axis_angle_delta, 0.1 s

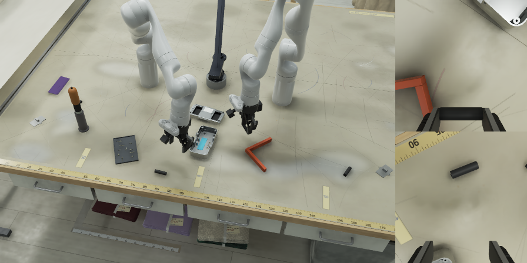R 531 -62 105, -2 -10 -100, -45 -89 9, 62. L 354 194 89, 0 0 -100, -85 -53 0, 48. Camera 1592 258 1328, -68 -15 -72, -21 98 -1

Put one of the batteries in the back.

right position: 3.3 -1.4 0.3; rotation: 0.27 0.02 0.96 9.3
left position: -3.0 -4.4 0.2; rotation: -0.03 -0.01 -1.00 12.0; gripper: 4.2
